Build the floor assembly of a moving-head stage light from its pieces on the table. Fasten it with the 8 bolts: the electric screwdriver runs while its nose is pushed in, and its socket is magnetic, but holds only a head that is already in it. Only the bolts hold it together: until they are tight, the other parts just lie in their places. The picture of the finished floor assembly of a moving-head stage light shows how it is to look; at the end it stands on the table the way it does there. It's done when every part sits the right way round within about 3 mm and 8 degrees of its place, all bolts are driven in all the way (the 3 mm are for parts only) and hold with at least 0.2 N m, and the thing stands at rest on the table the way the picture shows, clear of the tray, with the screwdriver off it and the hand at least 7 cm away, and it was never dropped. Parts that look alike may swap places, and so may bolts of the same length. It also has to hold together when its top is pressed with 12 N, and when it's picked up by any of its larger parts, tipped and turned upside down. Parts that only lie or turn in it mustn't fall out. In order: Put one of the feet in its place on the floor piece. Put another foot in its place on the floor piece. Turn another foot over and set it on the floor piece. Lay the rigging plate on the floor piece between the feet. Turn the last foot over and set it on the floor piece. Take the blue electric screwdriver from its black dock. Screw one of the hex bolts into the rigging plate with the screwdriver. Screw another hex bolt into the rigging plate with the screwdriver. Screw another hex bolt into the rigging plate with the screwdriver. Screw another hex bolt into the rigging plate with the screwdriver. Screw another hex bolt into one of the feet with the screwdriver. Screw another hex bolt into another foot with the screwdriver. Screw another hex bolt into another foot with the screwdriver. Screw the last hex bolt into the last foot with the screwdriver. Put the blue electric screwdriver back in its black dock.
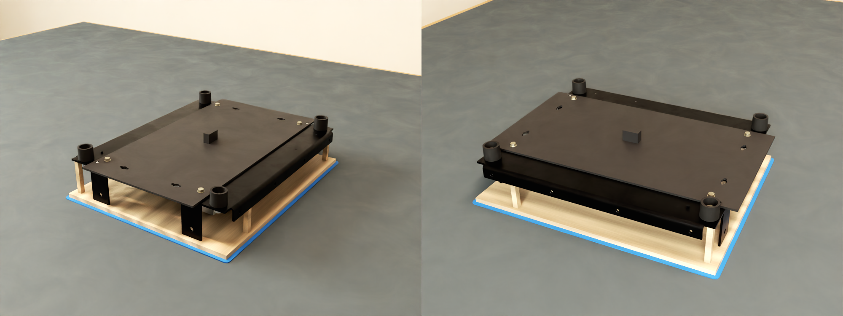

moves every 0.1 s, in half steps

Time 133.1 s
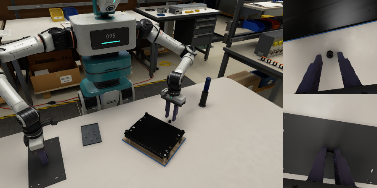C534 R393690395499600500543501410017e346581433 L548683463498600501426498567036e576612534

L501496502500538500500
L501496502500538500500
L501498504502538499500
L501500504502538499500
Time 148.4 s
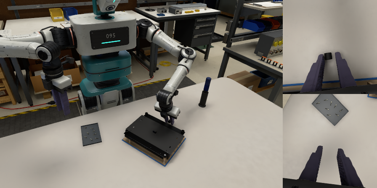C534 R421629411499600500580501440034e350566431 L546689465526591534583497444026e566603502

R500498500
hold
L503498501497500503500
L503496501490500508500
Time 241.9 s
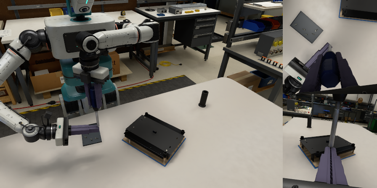C534 R456653412595516529529502404001e330617425 L455620411502600499596498474029e511558462

L503504501499396498500
L503504501499406498500
L503504501500446500500
L501504502500514500500
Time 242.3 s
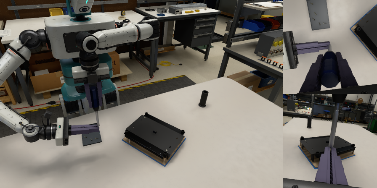C534 R456653412595516529529502404002e330617425 L455620411502600501593498535029e511556463

L500502500501568497500
L498502501501596497500
L500502500500606500500
L500502500500608500500
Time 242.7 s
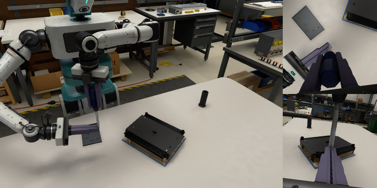C534 R456653412595516529529502404001e330617425 L455620412503600499596497472029e511558462

L500502500500608500500
L500502500500608500500
L500502500500606500500
L500500500500606500500
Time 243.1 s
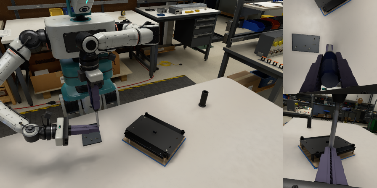C534 R456653412595516528529502404001e330617425 L456620412501600497545497411029e511561462

L500500500500594500500
L500502500500566500500
L500502500500538500500
hold
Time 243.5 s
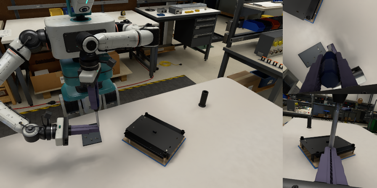C534 R456653412595516529529502404001e330617425 L457620412500600497494497400029e511563461

hold
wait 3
R500498500502500499515
R500498500502500499512 L498498501
L498496501
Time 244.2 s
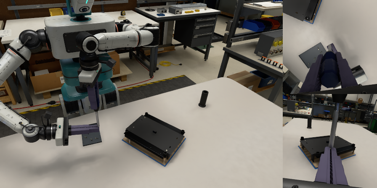C534 R456653412595515529529502404003e330617425 L457620412500600497494497400029e511563461

R500500500
hold
L500496500
hold
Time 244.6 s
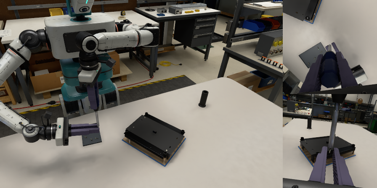C534 R456653412595515529529502404014e330617425 L457620412500600497494497400029e511562461

hold
R496500499 L502494499
R482498496 L504480501
R466496493498500501495 L511470507
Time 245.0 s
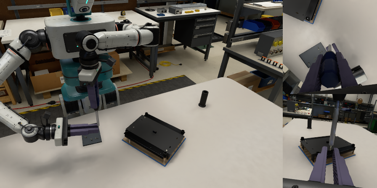C534 R455653412595515529529502404014e329617425 L457618412500600497494497400029e511562461

R463502499495500510500 L533494520
R468510505494500519500 L557526533
R477518513493500528500 L571544542
R483522519491500533500 L573546548
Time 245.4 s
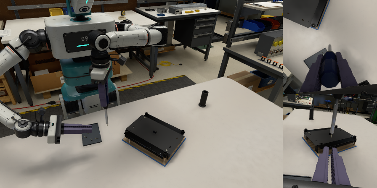C534 R448655413592529528528502404007e324609425 L468622419500600496494496400029e523564468

R486524520490500536500e494442477 L570546551e570520551
R483524519490500536500 L570550551
R480522516492502535500 L571550549
R478522515493506534500 L568550546
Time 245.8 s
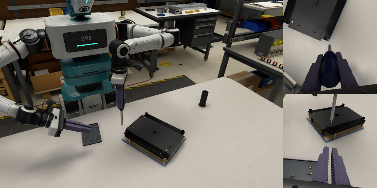C534 R444660417581554524527502404007e323597420 L484633430500600496494496400029e538570480

R476520511495512534500 L554544538
R476520511496516531500 L536536527
R474520510496518531500 L518528515
R473520508496518531500 L506522504
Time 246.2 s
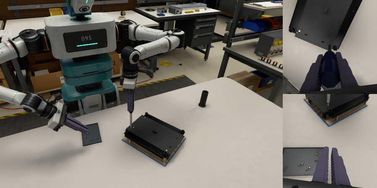C534 R438665419567573513515504401007e323590418 L492641436500600497494497400029e545574488

R475518507496520531500 L500514500
R475518507496520531500e523496481 L499508498
R477518506498520530500
R477518508500522530500
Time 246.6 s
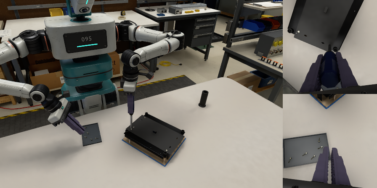C534 R433669421549587502500503400007e328589414 L492644436500600497494497400029e545576488

R480514509504524528500
R481512511505526526500
R483512512505526526500
R484512514505524526500
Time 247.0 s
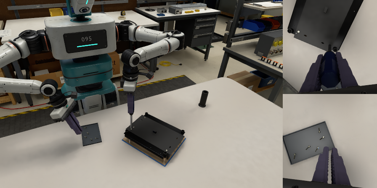C534 R429672423531595497480503402007e336591410 L492644436500600497494497400029e545576488

R487512516505524526500
R487512517507526525500
R490512521507526525500
R493512522507526525500
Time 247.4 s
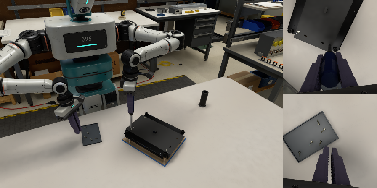C534 R427674427512599497461502408007e348593405 L492644436500600497494497400029e545576488

R501512525504528518500
R507512530503532509500
R510514533504536505500
R512516534503536503500
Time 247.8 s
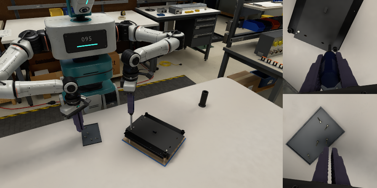C534 R428677433502600499439501420007e358597404 L492644436500600497494497400029e545576488

R516514537501536502500
R517514536501534502500
R515518529503526501500
R509522518503518501500
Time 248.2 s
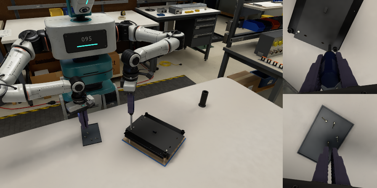C534 R432680440500600500422500438007e365603404 L492644436500600497494497400029e545576488

R503522509501510502500e510508505
R501520504
R500514500
R500508500
